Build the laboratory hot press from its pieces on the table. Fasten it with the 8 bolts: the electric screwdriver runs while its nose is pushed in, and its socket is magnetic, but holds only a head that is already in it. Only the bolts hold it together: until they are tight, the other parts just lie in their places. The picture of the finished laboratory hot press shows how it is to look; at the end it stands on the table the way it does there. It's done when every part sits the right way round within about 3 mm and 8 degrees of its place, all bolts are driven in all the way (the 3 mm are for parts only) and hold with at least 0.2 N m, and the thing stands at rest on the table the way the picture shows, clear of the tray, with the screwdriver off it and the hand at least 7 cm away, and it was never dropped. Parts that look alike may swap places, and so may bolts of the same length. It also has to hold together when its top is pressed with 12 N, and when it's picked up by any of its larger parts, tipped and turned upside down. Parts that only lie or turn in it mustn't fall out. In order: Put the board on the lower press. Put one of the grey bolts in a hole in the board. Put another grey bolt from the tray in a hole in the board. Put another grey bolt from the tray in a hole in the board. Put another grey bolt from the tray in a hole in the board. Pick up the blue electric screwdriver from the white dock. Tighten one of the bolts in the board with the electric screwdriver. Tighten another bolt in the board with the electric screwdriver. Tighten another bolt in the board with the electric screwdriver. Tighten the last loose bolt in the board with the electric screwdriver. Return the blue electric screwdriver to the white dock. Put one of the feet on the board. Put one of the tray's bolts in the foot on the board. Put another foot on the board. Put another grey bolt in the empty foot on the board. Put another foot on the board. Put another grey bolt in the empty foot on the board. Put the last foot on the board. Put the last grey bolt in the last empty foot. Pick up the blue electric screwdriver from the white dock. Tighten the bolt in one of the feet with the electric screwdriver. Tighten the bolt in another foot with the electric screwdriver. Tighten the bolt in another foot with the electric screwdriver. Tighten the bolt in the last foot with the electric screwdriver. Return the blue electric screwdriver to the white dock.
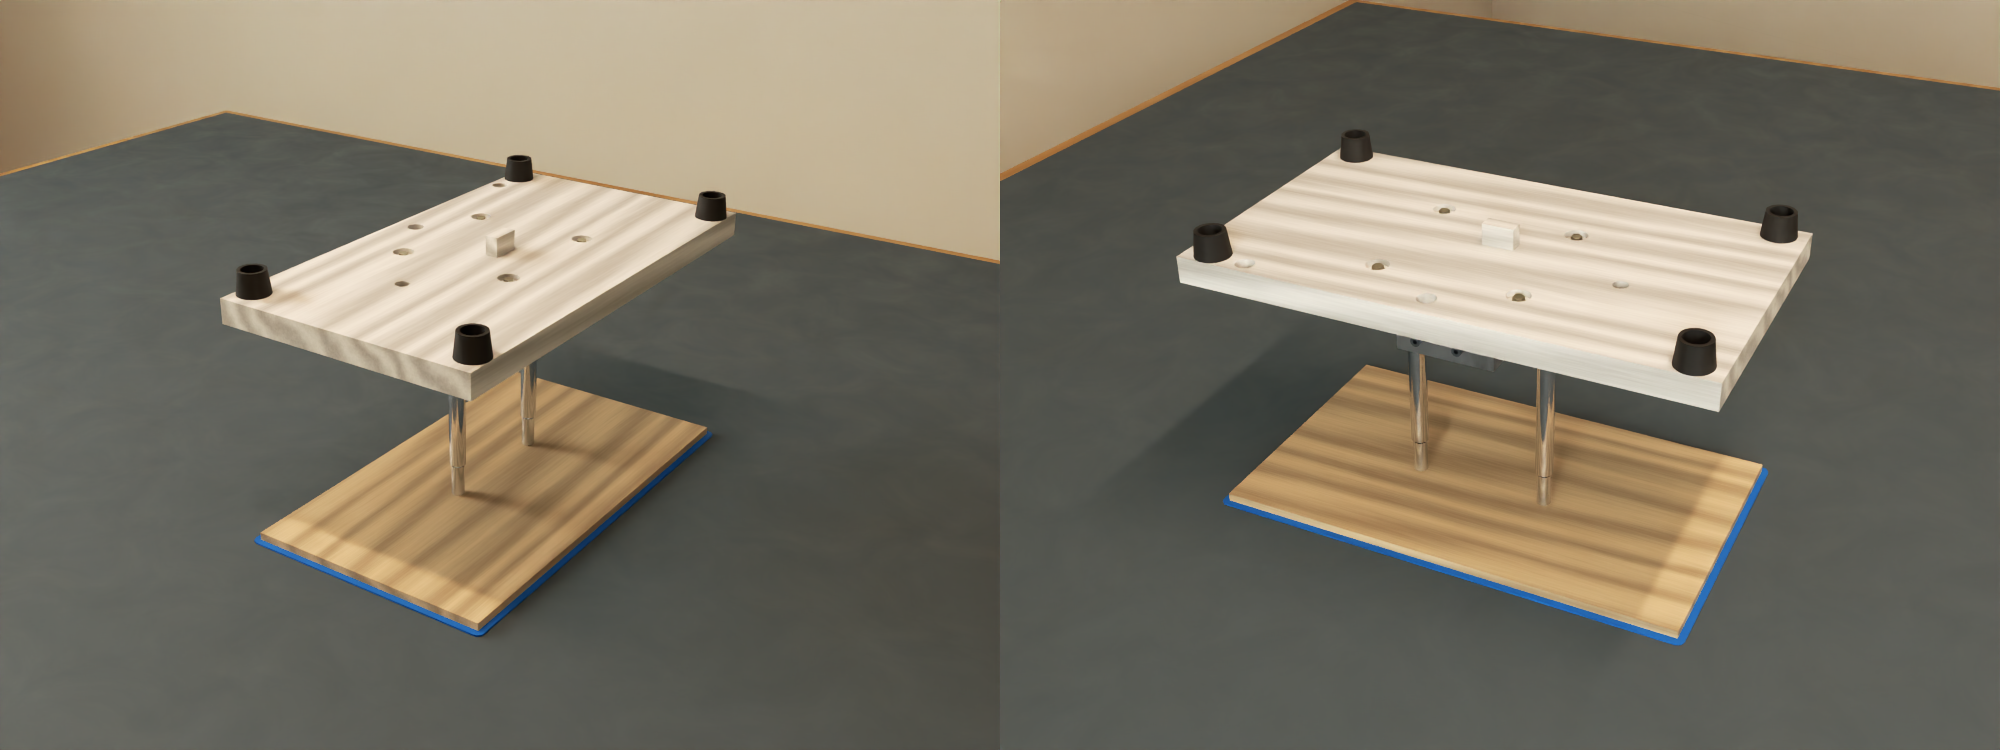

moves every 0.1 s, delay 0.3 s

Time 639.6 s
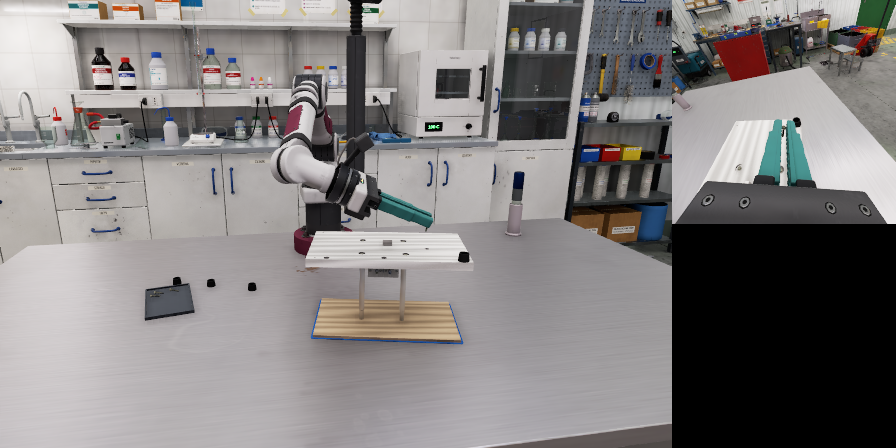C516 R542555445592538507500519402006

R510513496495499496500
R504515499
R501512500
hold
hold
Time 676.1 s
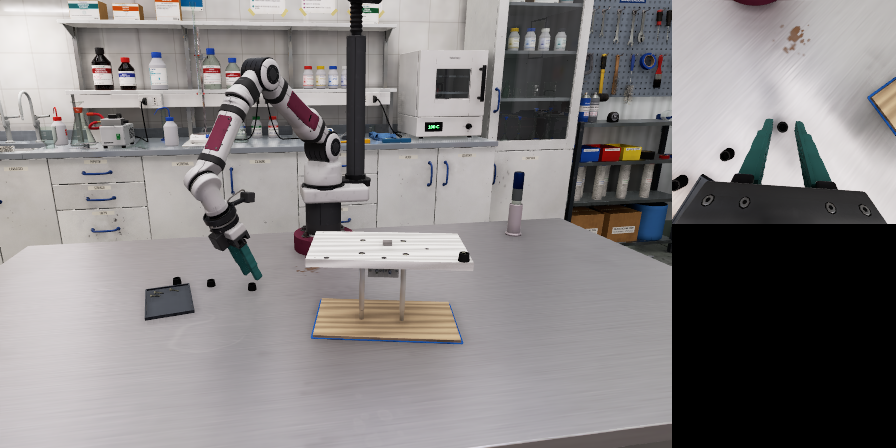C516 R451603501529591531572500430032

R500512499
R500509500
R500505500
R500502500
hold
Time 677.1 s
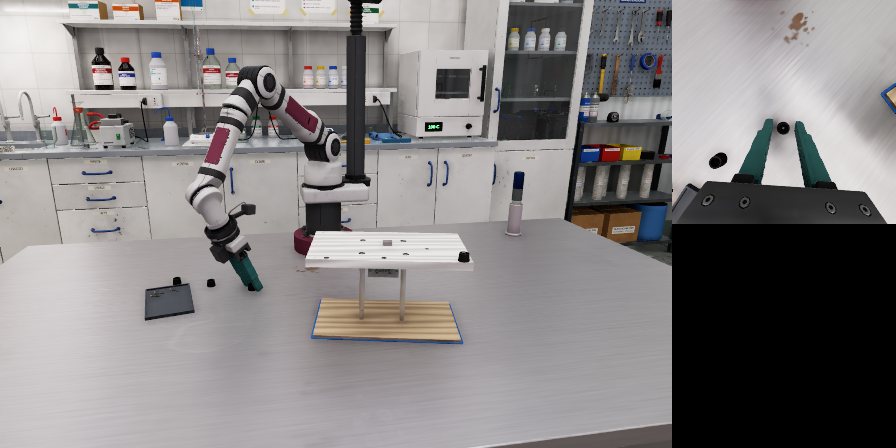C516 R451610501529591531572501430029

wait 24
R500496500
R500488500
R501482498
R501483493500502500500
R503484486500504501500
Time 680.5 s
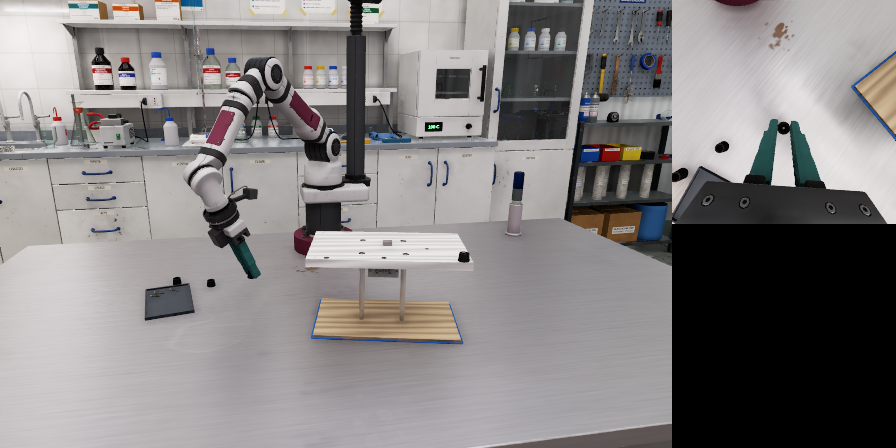C516 R453598493529592528566503425018

R522474461498513500500
R524474462499512500500
R526474464499512499500
R527475466498512498500
R529475469498512498500
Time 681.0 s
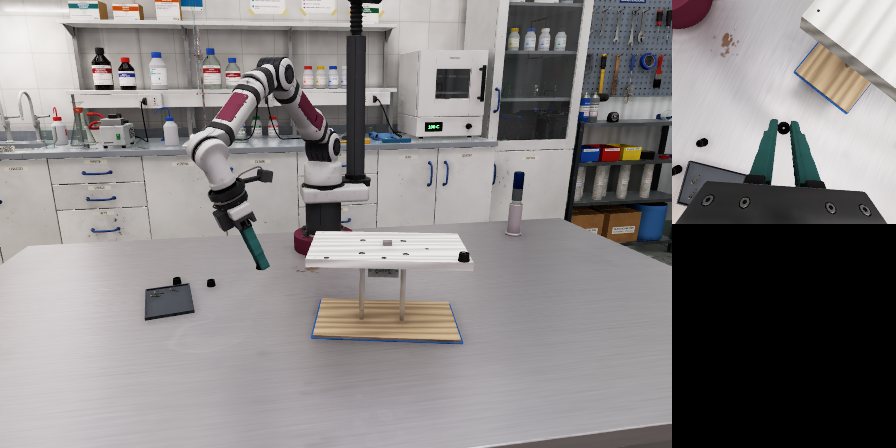C516 R464583469531593520545504411018

R532474471499511497500
R534474473499510496500
R533477477499510496500
R529483482500508497500
R520493488500505497500
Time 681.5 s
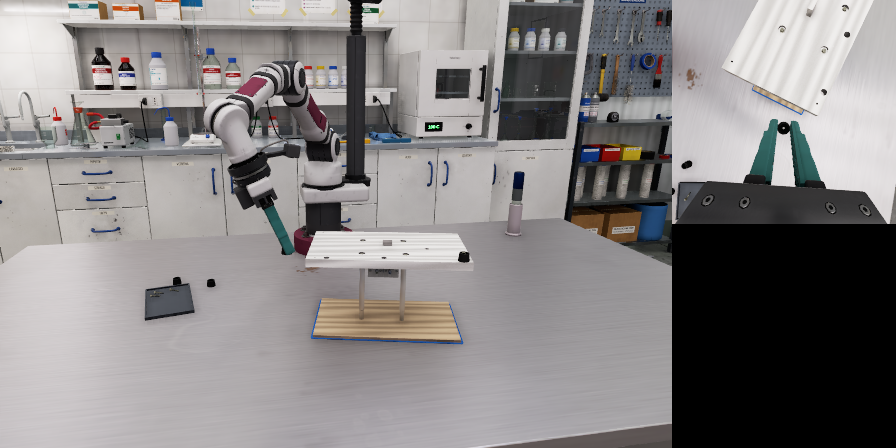C516 R479570454536592512527502404018

R511503494500503498500
R504511498
R501513499
R500508500
hold
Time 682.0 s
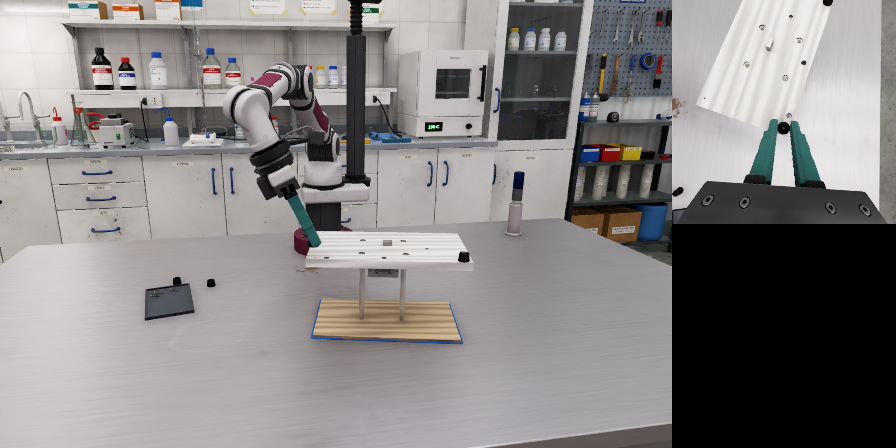C516 R490566447541591508517501401018

R500500500
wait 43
R500501500
R500502500
R501502500
R501502499
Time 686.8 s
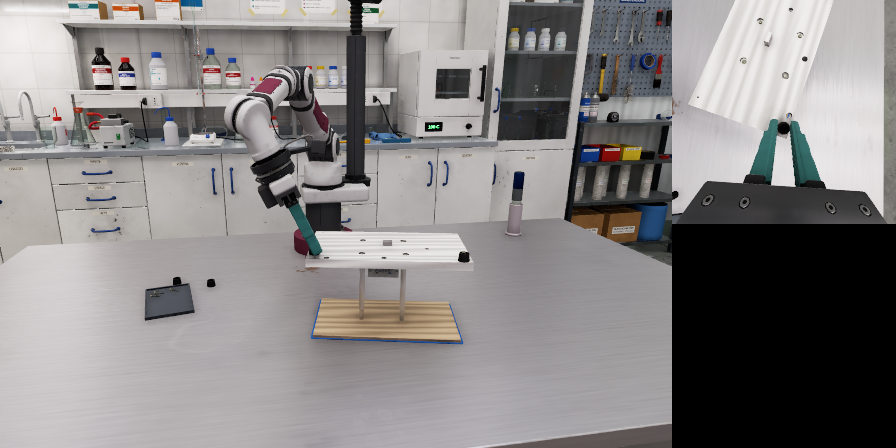C516 R490569447541591508517501401018

R500502499
R500502500
hold
R500501500
R500501500
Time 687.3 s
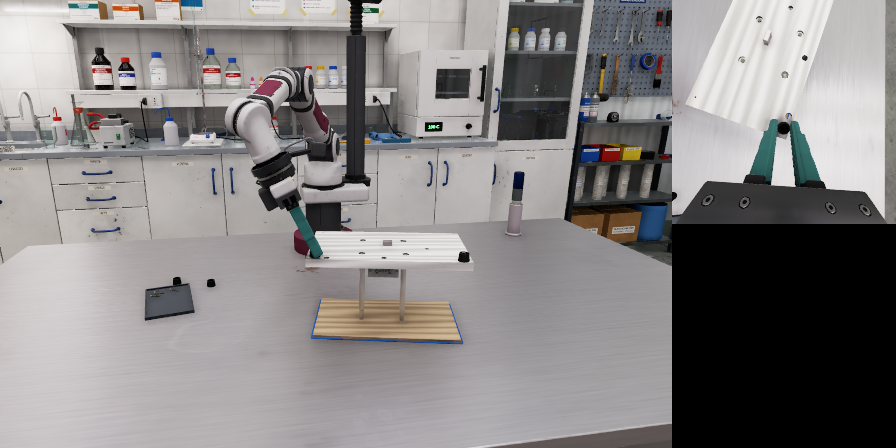C516 R490570447541591508517501401018

hold
hold
hold
hold
hold
hold
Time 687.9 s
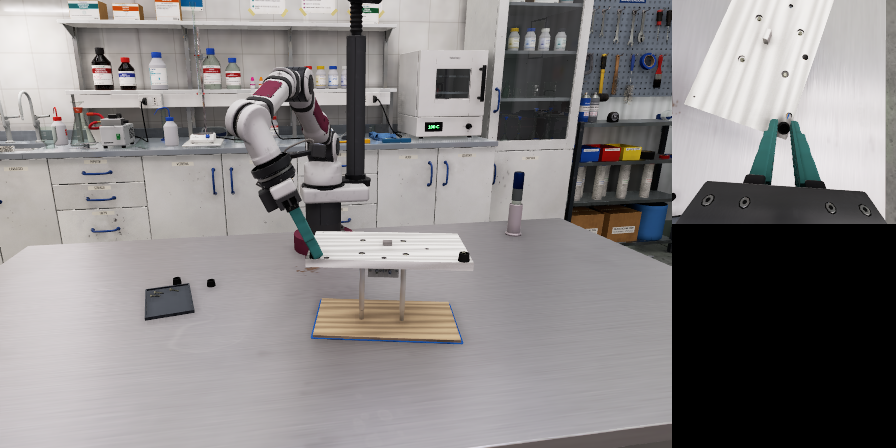C516 R490570447541591508517501401018

hold
hold
hold
hold
hold
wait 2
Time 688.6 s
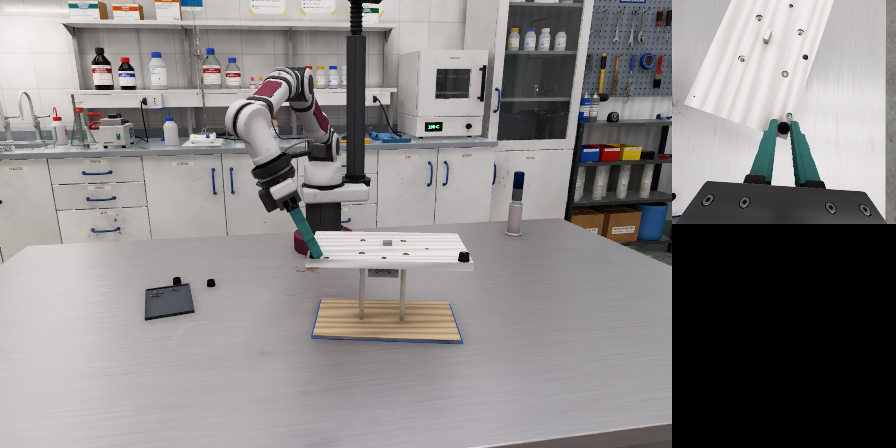C516 R490570447541591508517501401018

hold
hold
hold
hold
hold
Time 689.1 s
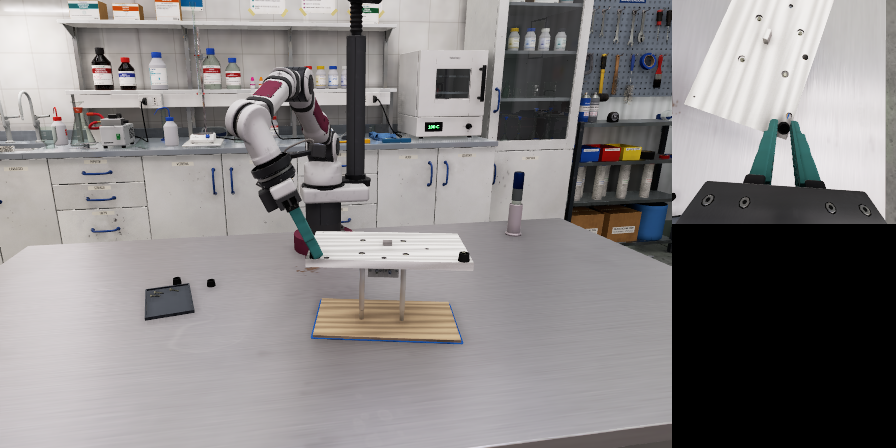C516 R490570447541591508517501401018

hold
hold
hold
R500500500500500500514
R500500500500500500509
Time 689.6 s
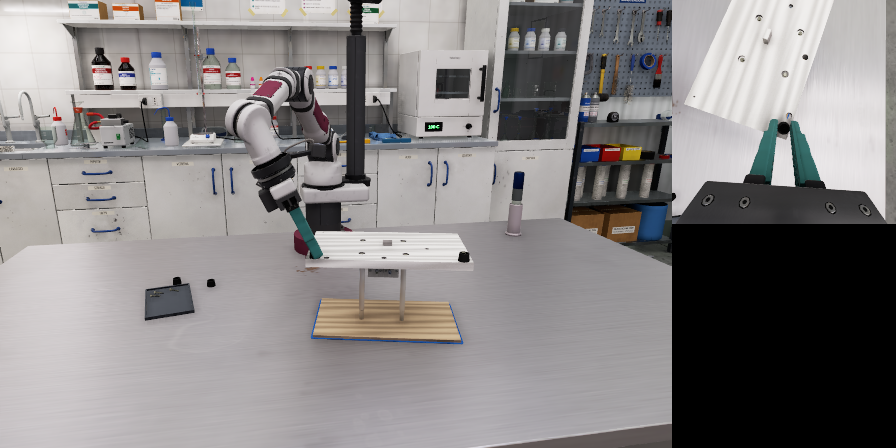C516 R490570447541591508517501401018

hold
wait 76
R500498500
R500490500
R499484501499500500500
R497487502498497500500
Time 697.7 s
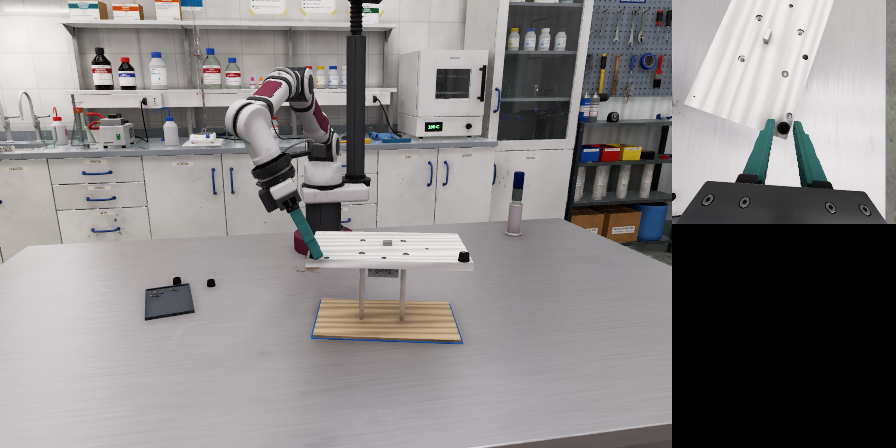C516 R490570447541591508517501401027

R492495503497493501500
R483502507493486503500
R475508511489479504500
R470511514487474505500
R467512514487472507500
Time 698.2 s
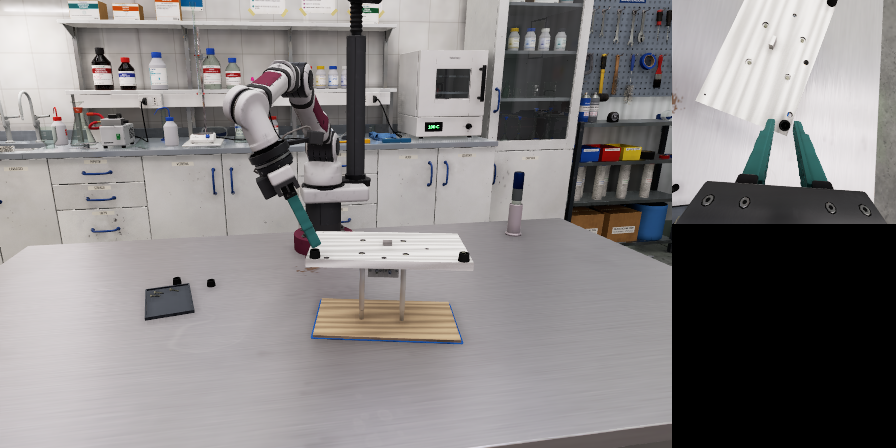C516 R488565448539592507524497403027

R466512514488470508500
R466512515489469508490
R466512515490469508500
R466512515491469508500
R466511514493468508500
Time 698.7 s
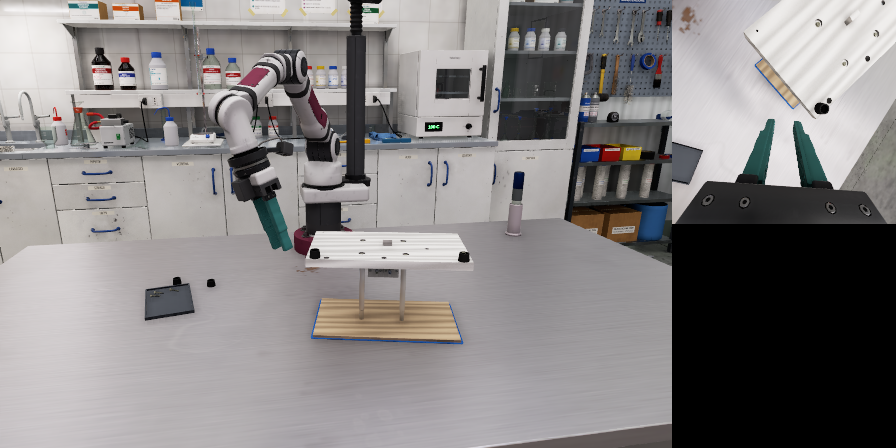C516 R472571455529596502565482426027

R466512514494468508500
R466512514494468508500
R466512515495467508500
R466512515496467509500
R467512514497467509500
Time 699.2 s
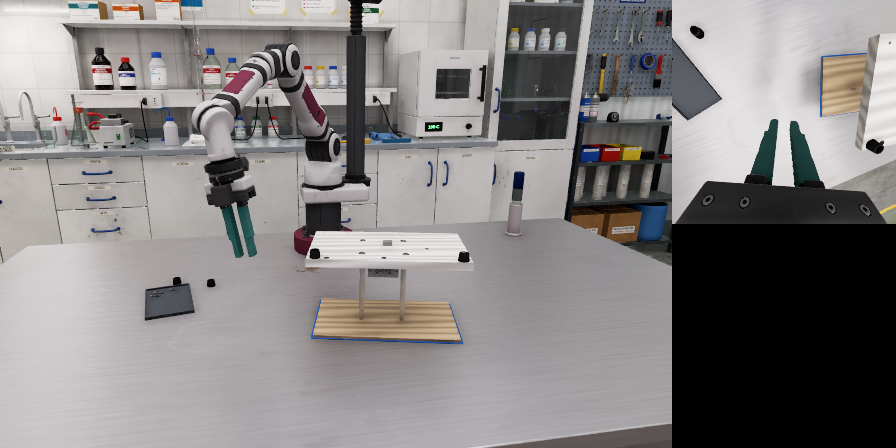C516 R452578464515599498598485486017

R467511514498468508500
R466512514499468508500
R466512514499467508500
R467511513500467508500
R467511513501468508500
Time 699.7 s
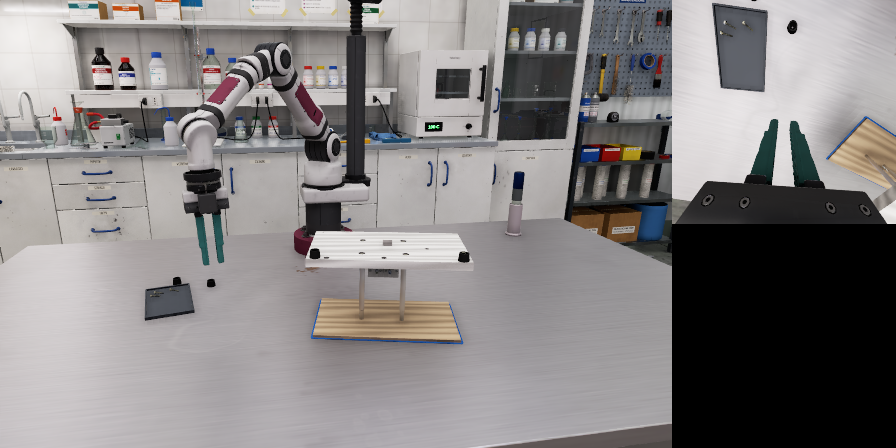C516 R436584471504600497591498541017

R467512514501468508500
R468512514502467508500
R468511514503467508500
R467511513504467507500
R467511513504468507500
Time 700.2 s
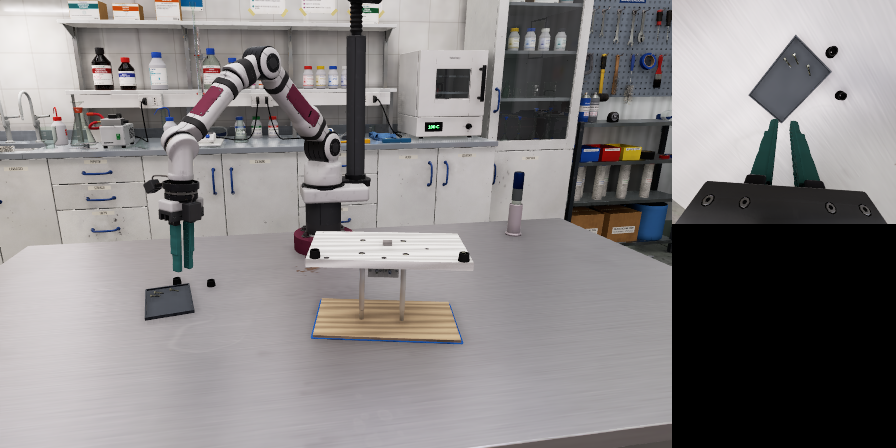C516 R418590478493600495550508586017

R470510512504470507500
R474510511504473506500
R481512508503481505500
R488514505502489503500
R495516502
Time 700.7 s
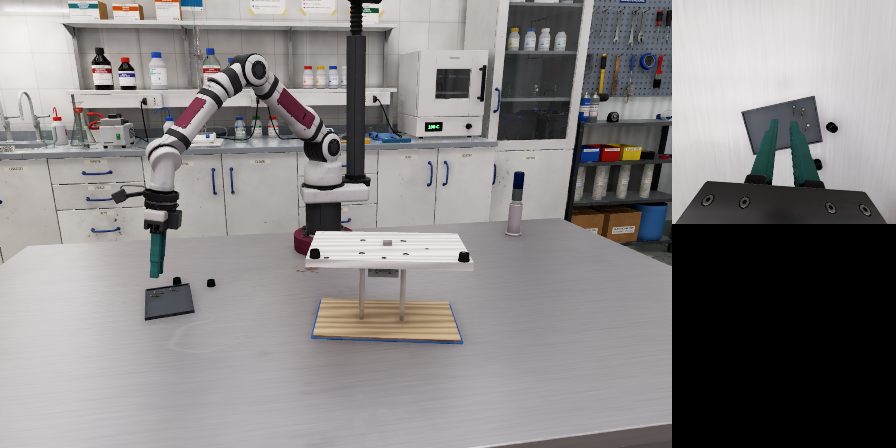C516 R401596486484599495490504599017

R499516500500499501500
R500509500
hold
hold
hold
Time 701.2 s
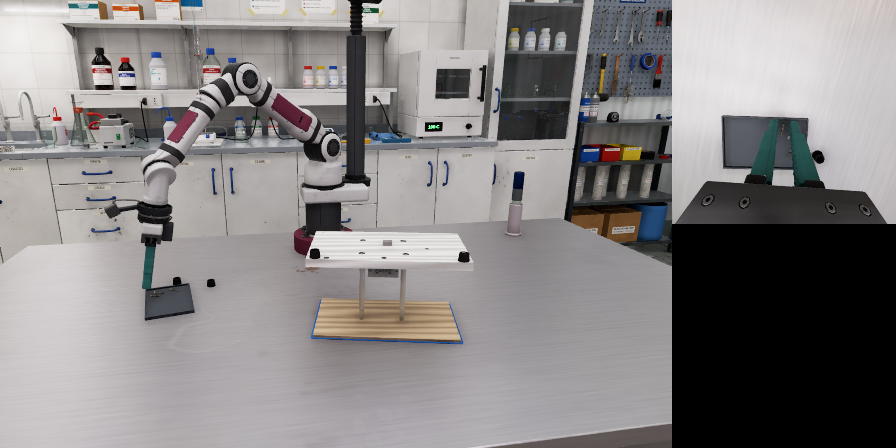C516 R395604488481598494470500595017

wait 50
R500501500500497500495
R502504500500492500500
R502508501500491500500
R501511501500494500500
R501512500500497500500
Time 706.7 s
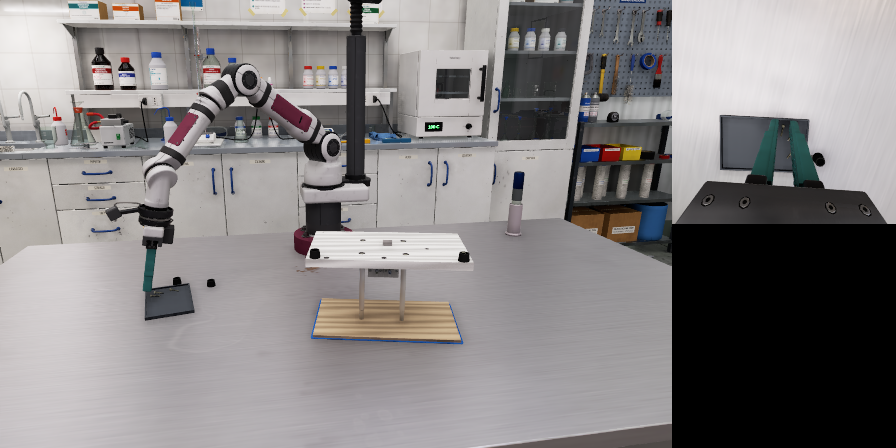C516 R395605488481598494467500594012

R500508500
R500504500
hold
hold
R499502500500500500488
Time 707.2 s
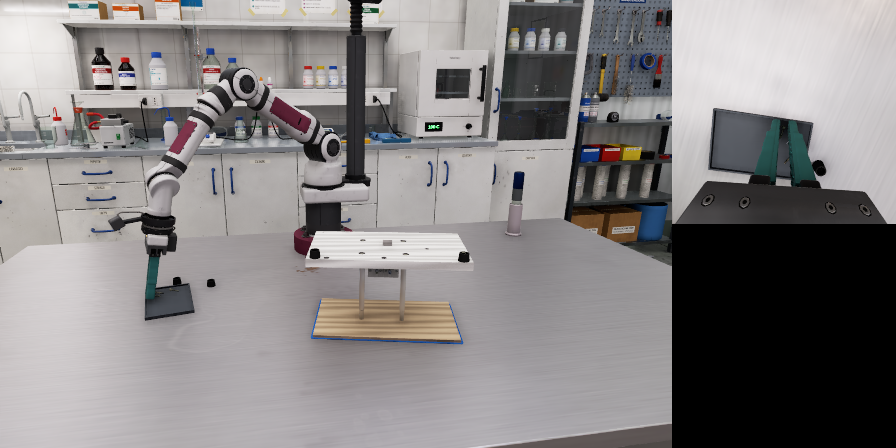C516 R396610489481598492460500591012

hold
hold
hold
hold
hold
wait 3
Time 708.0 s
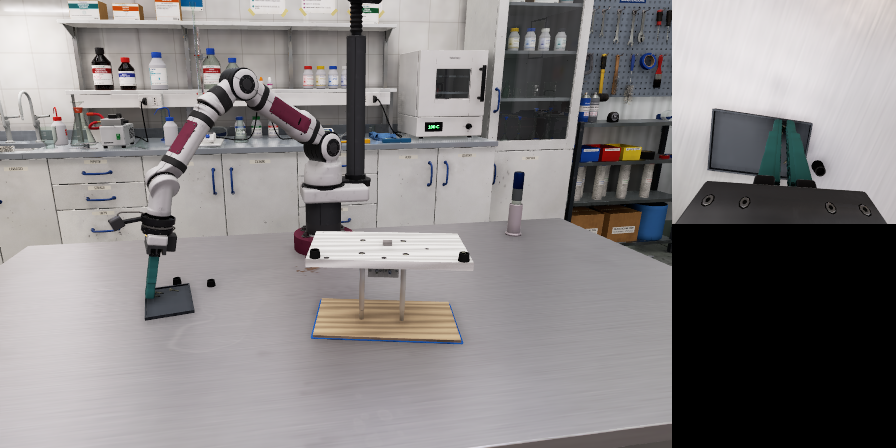C516 R396610489481598492460499591006

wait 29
R500499500
R500490500
R501483499499501499500
R504485499500504498500
R508489497500509496500
R513490494500516492500
R518490492500523489500
R522489490500527487500
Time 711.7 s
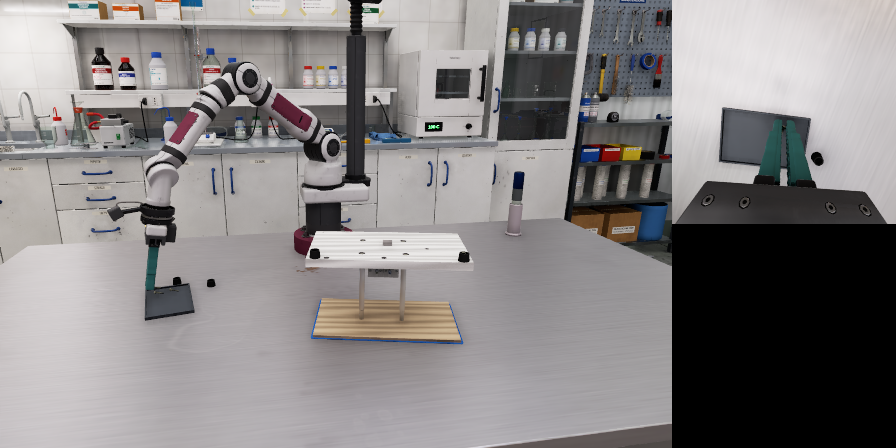C516 R397604488483598492464501593006

R524488489501529486500
R524488489502530486500
R524488489503530486500
R524488489504529485500
R524488489505529485500
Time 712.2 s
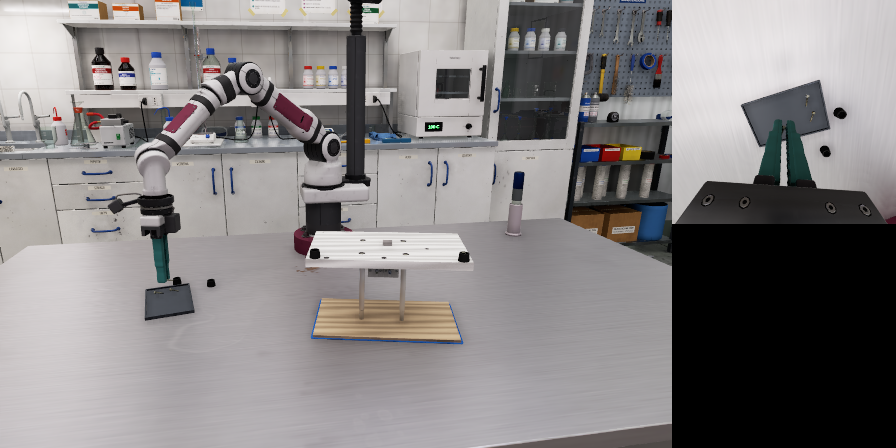C516 R408598483502600497511503599006

R524488490506529485500
R525488490507529485500
R525487489508528485500
R525487489509528485500
R525487489510527484500
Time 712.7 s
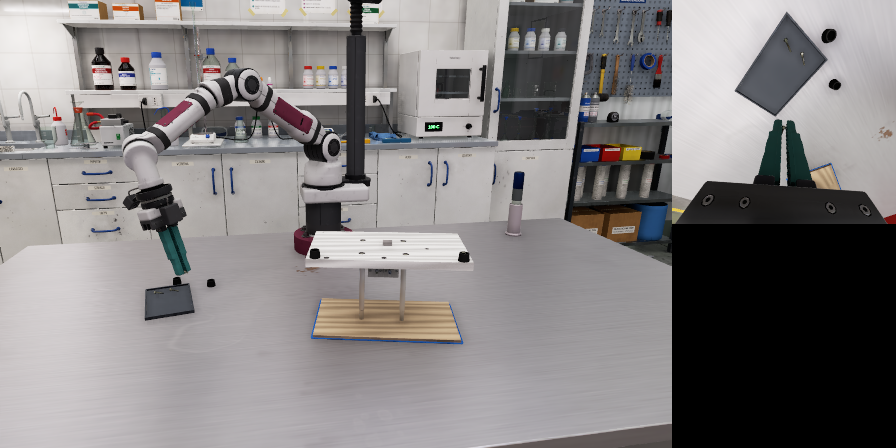C516 R421591477527596498561485578006

R525487489511527484500
R525488490512527484500
R525488490512526483500
R524487489513525483500
R524487489514524482500
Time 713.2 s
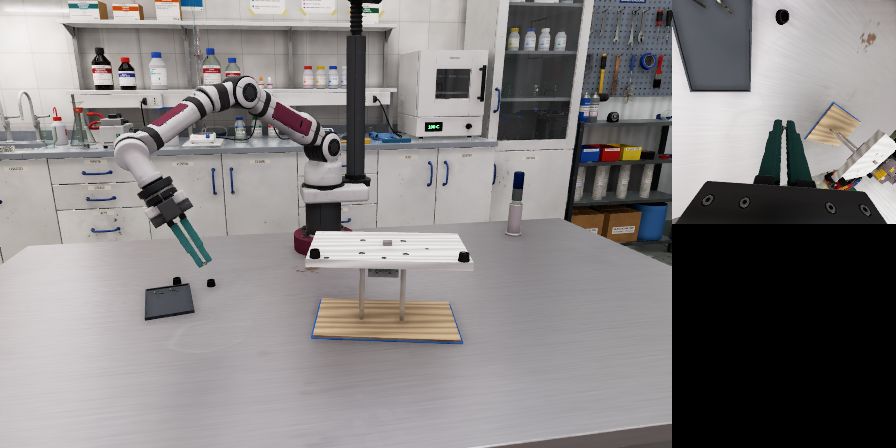C516 R435583471551586495582454533006

R525488489515523482500
R525487489515522482500
R525487489516522481500
R525487489517521480500
R525487489517520480500
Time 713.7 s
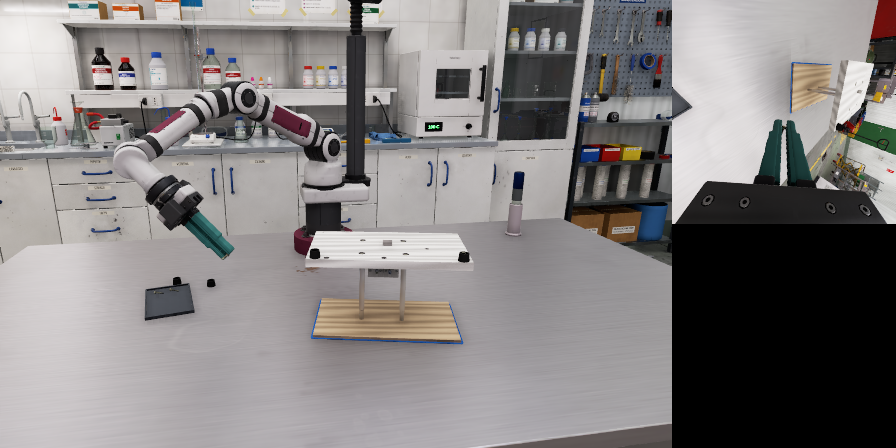C516 R448576465571569487566428481006

R525488489518519480500
R525488489518517479500
R525487489518516478500
R525487489519516478500
R526487489519515478500
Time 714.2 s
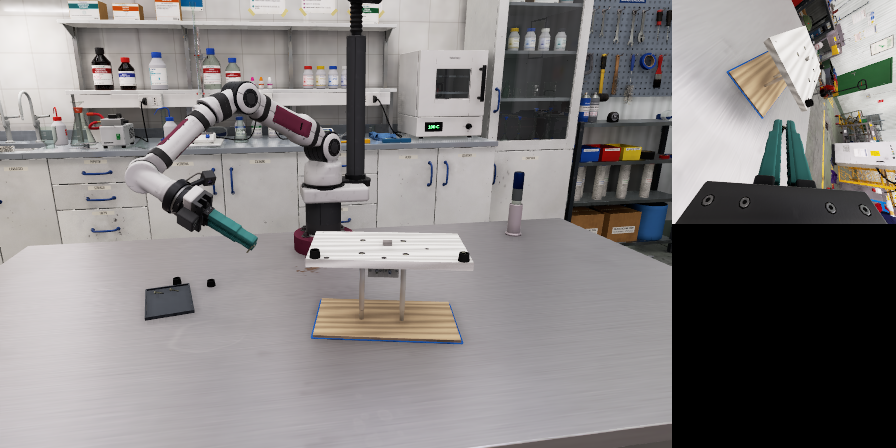C516 R462569459586545476522425438006

R526487489519513477500
R526486489519512476500
R525486489518511475500
R525487489518510475500
R523489490517508477500
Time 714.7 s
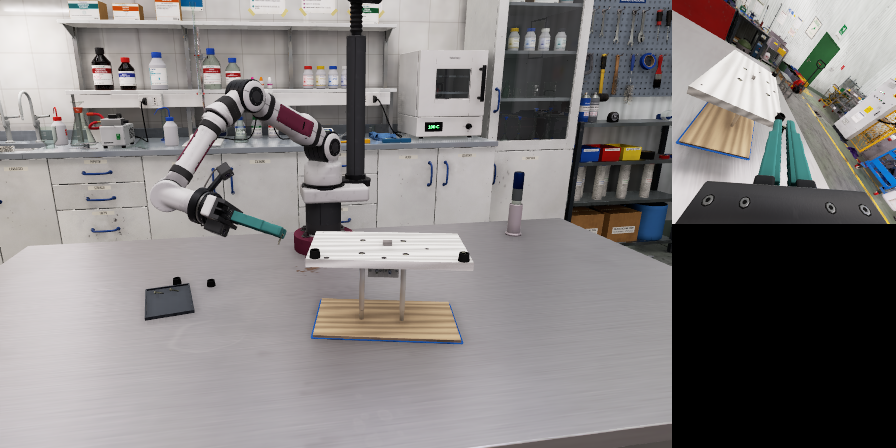C516 R477562452591518463475453415006

R520492492513506480500
R513500495509503487500
R507508497505502493500
R503513499502501497500
R501513500
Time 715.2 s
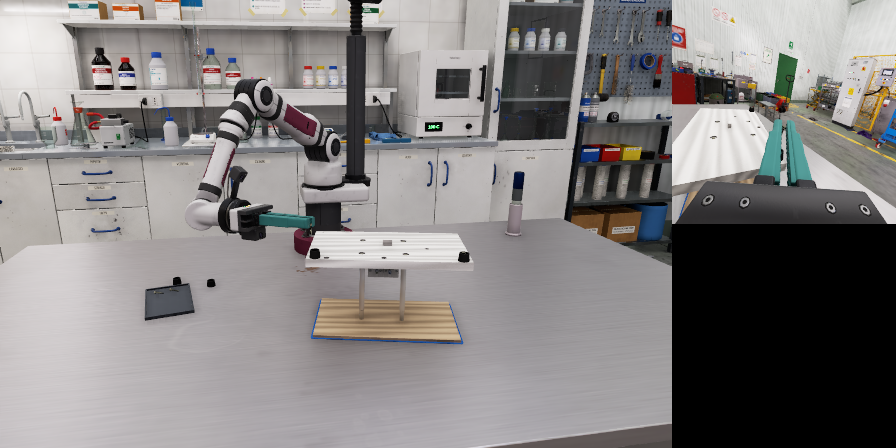C516 R489556447587493451450497413006

R500507500
hold
hold
hold
hold
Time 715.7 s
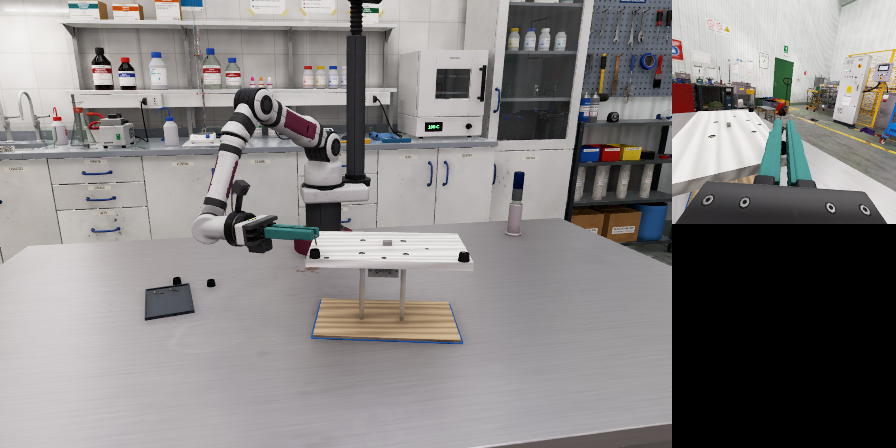C516 R490561446586491450449500414006

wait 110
R500495500
R499486500
R497485501500499501500
R495492503501498502500
R487503506503495505500
R476514509505492510500
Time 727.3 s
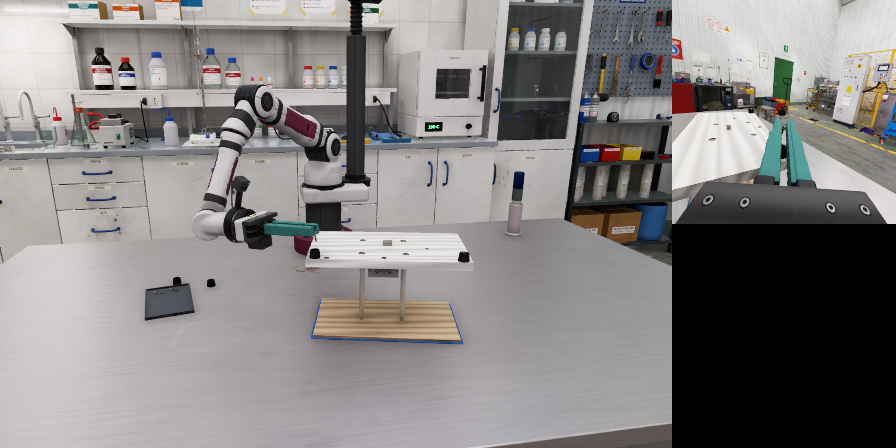C516 R489557446586492450449500414006

R467522512507490515500
R462526515509490519500
R460528516509491521500
R460528516509491522500
R460528516508492523500
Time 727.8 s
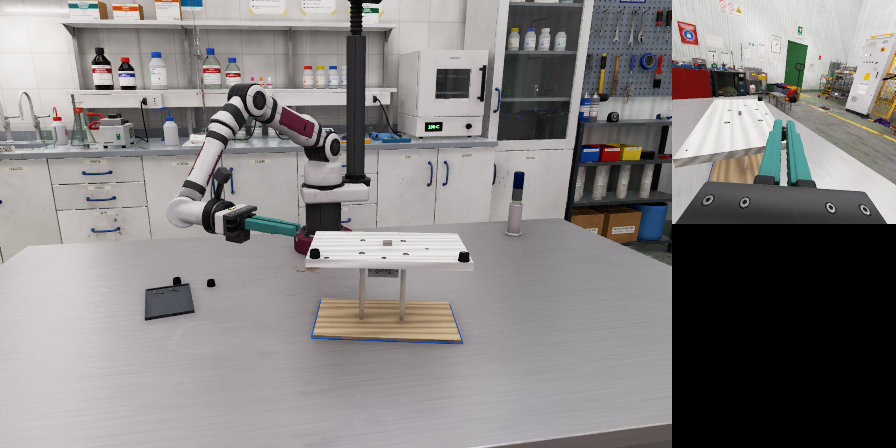C516 R480561451591508460460500408006

R460529517508493524500
R461529517508494524500
R460528517507494524500
R459528517506495525500
R459528516506496525500
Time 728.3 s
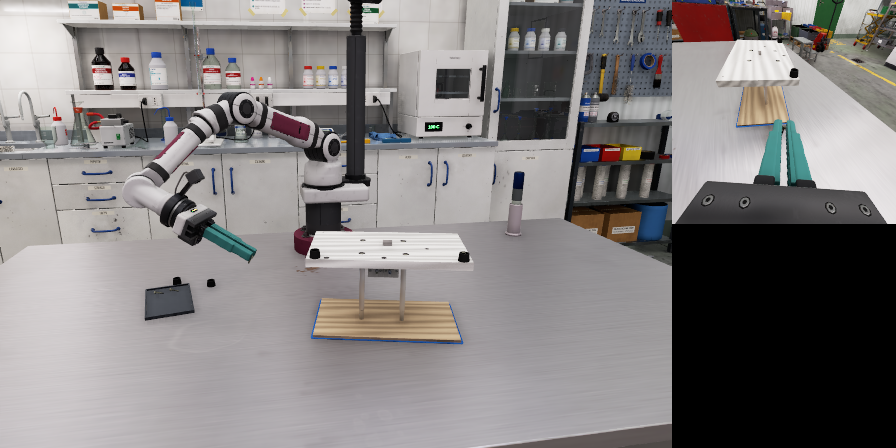C516 R458577460585549479474502403006

R459528516505497526500
R459528517504497526500
R461526516503498525500
R463524515502499524500
R470520512502499520500
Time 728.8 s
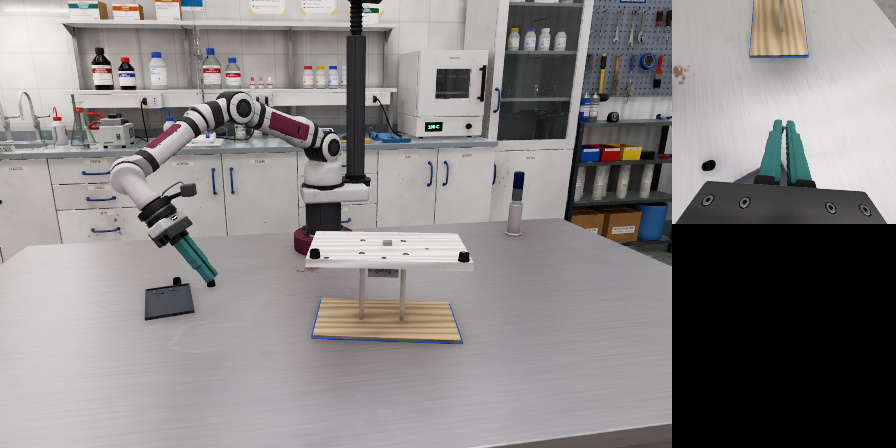C516 R435592469555583493481504402006

R480514507501499514500
R490512504500499508500
R497513502
R500511500500500501500
hold
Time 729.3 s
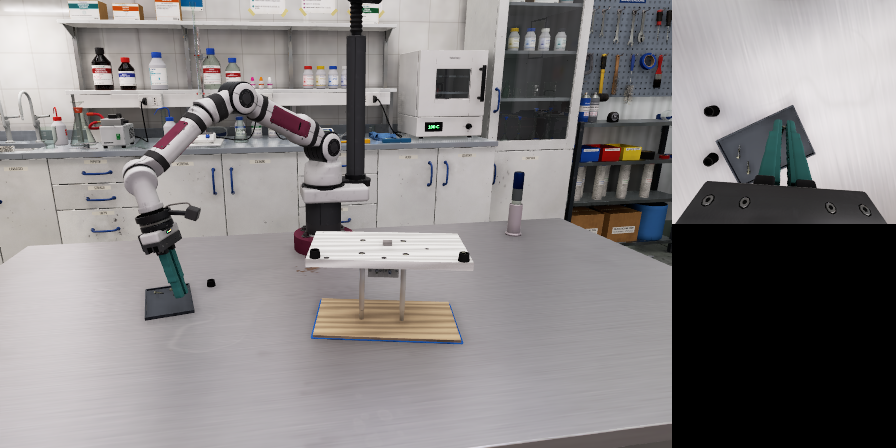C516 R418604477522598497483501402006

hold
hold
hold
hold
hold
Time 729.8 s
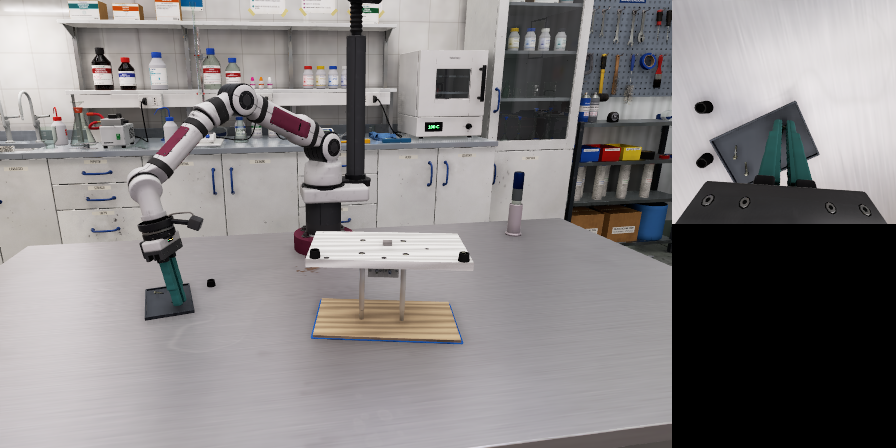C516 R417608477519598497483500401006

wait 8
R500501500
R500503500
R500504500
R500503500
R500502500
hold
hold
hold
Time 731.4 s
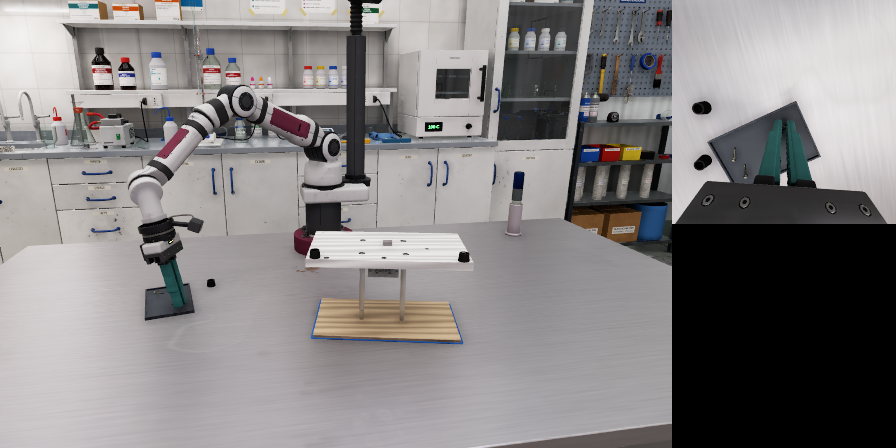C516 R417609477519598497483500401006

hold
hold
hold
R500500500500500500515
R500500500500500500506
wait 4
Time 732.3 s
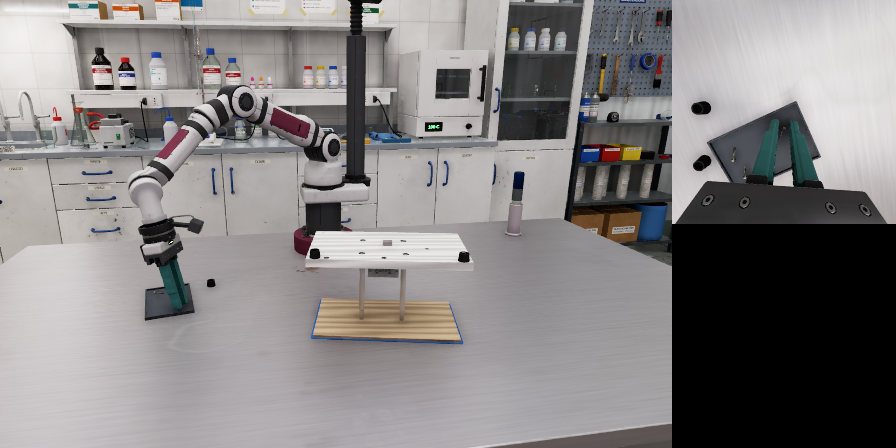C516 R417610477519598497483500401012

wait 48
R500493500
R499483500
R499483500500497500500
R499490501499493500500
R497495503498485501500
R495498504496476502500
R494499505495470502500
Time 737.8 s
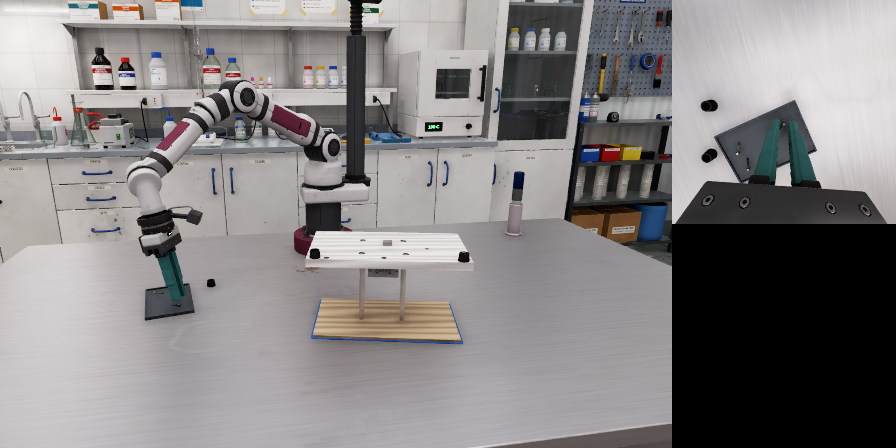C516 R417604477519598497485500401012

R493499506496468502500
R493499505496467502500
R493499505495466502500
R493498506495466502500
R493498506496466502500
